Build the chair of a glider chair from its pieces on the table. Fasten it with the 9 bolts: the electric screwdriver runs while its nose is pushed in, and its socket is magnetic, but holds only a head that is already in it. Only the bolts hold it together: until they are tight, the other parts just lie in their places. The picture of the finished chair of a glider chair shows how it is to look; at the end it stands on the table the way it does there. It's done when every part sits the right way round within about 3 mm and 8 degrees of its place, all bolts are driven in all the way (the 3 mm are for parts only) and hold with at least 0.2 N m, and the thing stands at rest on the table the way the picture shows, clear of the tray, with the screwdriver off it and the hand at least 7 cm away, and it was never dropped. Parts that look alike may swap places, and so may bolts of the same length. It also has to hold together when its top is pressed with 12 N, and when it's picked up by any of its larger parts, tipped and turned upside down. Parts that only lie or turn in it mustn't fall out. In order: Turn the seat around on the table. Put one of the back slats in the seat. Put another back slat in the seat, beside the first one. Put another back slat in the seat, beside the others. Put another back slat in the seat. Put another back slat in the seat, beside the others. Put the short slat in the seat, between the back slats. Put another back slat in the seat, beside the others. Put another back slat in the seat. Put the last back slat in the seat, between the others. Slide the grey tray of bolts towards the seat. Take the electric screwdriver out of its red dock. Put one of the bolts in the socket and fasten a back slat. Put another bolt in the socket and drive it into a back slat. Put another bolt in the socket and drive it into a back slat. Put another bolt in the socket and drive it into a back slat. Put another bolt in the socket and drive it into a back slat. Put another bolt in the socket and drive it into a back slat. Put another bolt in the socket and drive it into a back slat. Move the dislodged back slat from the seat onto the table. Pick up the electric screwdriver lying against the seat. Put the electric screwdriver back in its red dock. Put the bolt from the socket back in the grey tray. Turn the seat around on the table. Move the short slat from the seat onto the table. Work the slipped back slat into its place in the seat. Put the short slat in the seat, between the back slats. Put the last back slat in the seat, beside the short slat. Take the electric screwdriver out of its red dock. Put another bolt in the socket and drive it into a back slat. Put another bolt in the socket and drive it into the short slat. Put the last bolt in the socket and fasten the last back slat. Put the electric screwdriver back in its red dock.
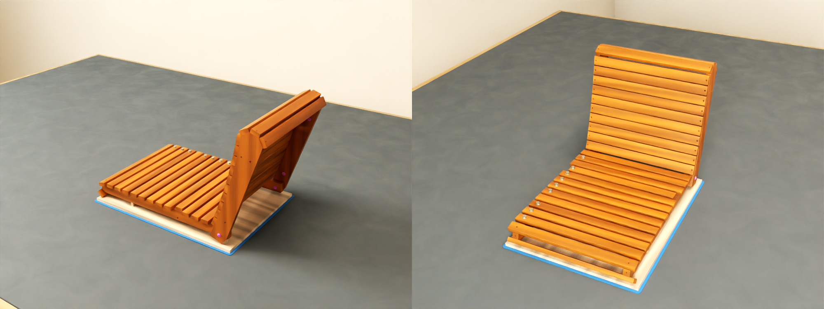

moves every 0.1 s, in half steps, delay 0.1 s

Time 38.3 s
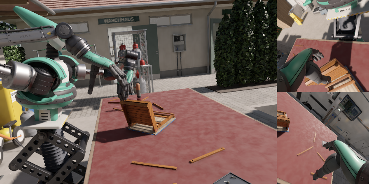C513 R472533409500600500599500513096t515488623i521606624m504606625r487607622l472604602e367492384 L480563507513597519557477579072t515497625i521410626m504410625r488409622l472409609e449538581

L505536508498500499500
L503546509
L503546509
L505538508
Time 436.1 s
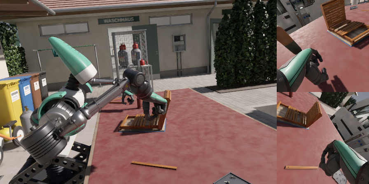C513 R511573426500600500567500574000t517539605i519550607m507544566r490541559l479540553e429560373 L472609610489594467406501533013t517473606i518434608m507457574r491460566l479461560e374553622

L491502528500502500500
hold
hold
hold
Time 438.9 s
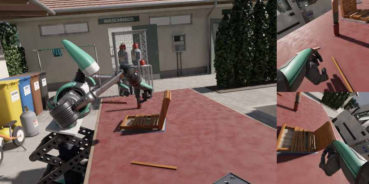C513 R503573488500600500567500574000t517539605i519550607m507544566r490541559l479540553e421560434 L462610678488594467406500535013t517473606i518434608m507457574r491460566l479461560e366554684

hold
hold
hold
hold
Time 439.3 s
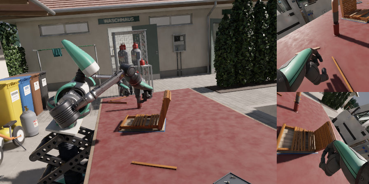C513 R503573488500600500567500574000t517539605i519550607m507544566r490541559l479540553e421560434 L461610678488594467406500535013t517473606i518434608m507457574r491460566l479461560e365554684

hold
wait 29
L503500499
L518500502500502500500
L536500504500504500500
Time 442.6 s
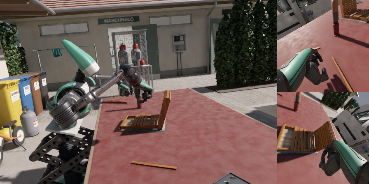C513 R503573488500600500567500574000t517539605i519550607m507544566r490541559l479540553e421560434 L462610678488594467406500535013t517473606i518434608m507457574r491460566l479461560e366554684

L558498507499506502500
L576498509497508501500
L595500512497510501500
L607500512500512500500
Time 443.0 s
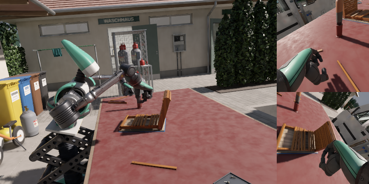C513 R503573488500600500567500574000t517539605i519550607m507544566r490541559l479540553e421560434 L472609679486593467408500538013t517473606i518434608m507457574r491460566l479461560e376559687

L609500512500512500500
L604498513500512500500
L595500512500510500500
L582504510500510500500
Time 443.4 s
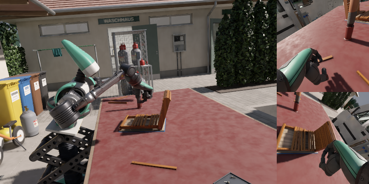C513 R503573488500600500567500574000t517539605i519550607m507544566r490541559l479540553e421560434 L493610682483593467411500546013t517473606i518434608m507457574r491460566l479461560e401571687

L559520508
L539530506501504498500e553504477
L518534505
L506528502
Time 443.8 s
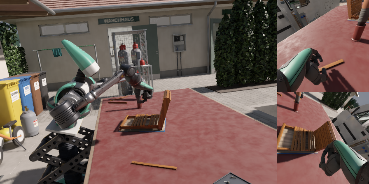C513 R503573488500600500567500574000t517539605i519550607m507544566r490541559l479540553e421560434 L506614683481592467414500550013t517473606i518434608m507457574r491460566l479461560e420574680

L500520500
hold
hold
hold
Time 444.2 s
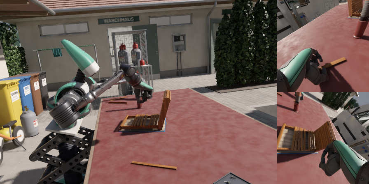C513 R503573488500600500567500574000t517539605i519550607m507544566r490541559l479540553e421560434 L507617683481593467414501550013t517473606i518434608m507457574r491460566l479461560e420575680

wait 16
L500502500
L500506500499502502500
L500508500
L500510500
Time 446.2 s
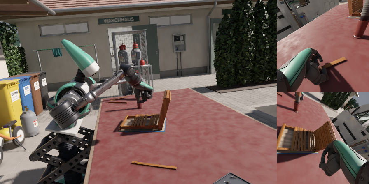C513 R503573488500600500567500574000t517539605i519550607m507544566r490541559l479540553e421560434 L507618683481593467414500551013t517473606i518434608m507457574r491460566l479461560e421575680

L500510500
L500510500
L500508500
L498508499
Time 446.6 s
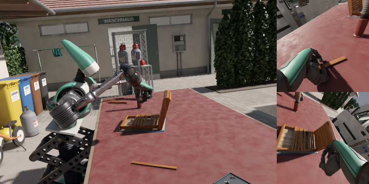C513 R503573488500600500567500574000t517539605i519550607m507544566r490541559l479540553e421560434 L507620683481592467414500551013t517473606i518434608m507457574r491460566l479461560e422576679

L498506499
L500504500
L500504500
hold
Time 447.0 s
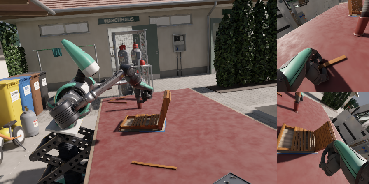C513 R503573488500600500567500574000t517539605i519550607m507544566r490541559l479540553e421560434 L507621683481592467414500551013t517473606i518434608m507457574r491460566l479461560e422577679

L499504502
hold
L500502500
L500502500
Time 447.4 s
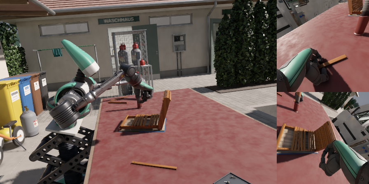C513 R503573488500600500567500574000t517539605i519550607m507544566r490541559l479540553e421560434 L507622683481592467414500551013t518473606i518434608m507457574r491460566l479461560e422577679

L500504500
L500500500
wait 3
Lt499500500
hold
L500498500
L500496500
Lt500496500i500504500
L498496499t500495500i500505500
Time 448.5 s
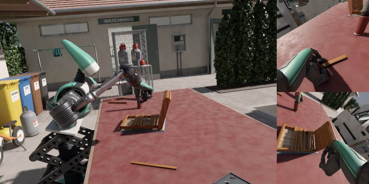C513 R503573488500600500567500574000t517539605i519550607m507544566r490541559l479540553e421560434 L507622683480592467414500551012t517472606i518435608m507457574r491460566l479461560e422577679

Li500505500
Lt500497500i500505500
Li501505500
Lt501498500i501505500
